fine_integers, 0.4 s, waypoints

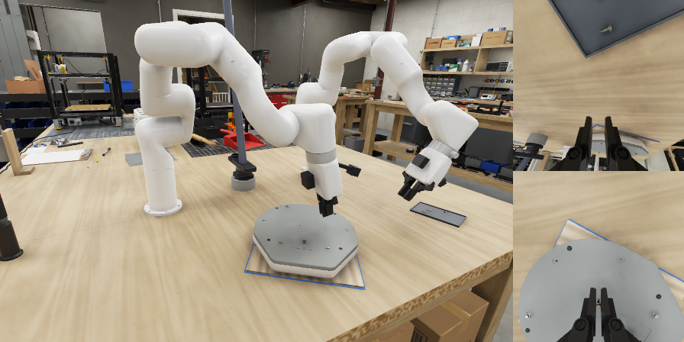R 450 55 107, -1 23 -97, 99 -14 -4, 6. L 451 396 91, -17 -46 -87, 98 -19 -10, 17. Camera 979 -419 456, -84 41 -34, 43 90 2
44957,5542,10743,-22357,-19320,-2146,600,45079,39635,9104,21523,18198,-6508,1700

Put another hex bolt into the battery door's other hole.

44979,4200,10543,-19490,-22823,-2062,354,45244,40889,9304,19237,21865,-7055,1700
